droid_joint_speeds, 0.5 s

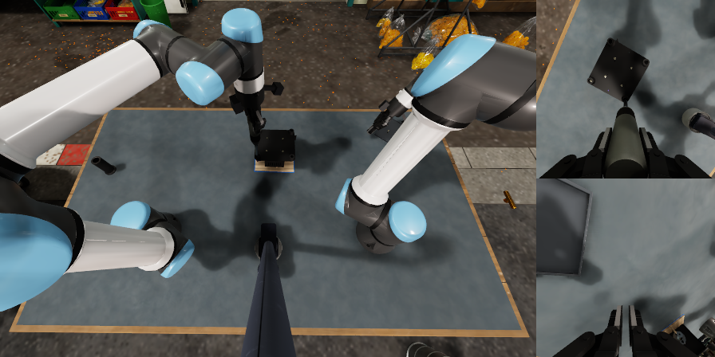R joints -32 17 112 102 74 -100, 519 -470 72, -22 47 -85, -85 34 41, 8. L joints 36 -7 100 94 90 -25, 336 49 324, 1 -1 -100, -88 -47 0, 36. Camera -99 0 842, 43 0 -90, 1 -100 0

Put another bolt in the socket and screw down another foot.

[0.00, -0.01, 0.03, 0.24, 0.15, -0.59, 0.89, 0.00, 0.00, 0.00, 0.00, 0.00, 0.00, 0.69]
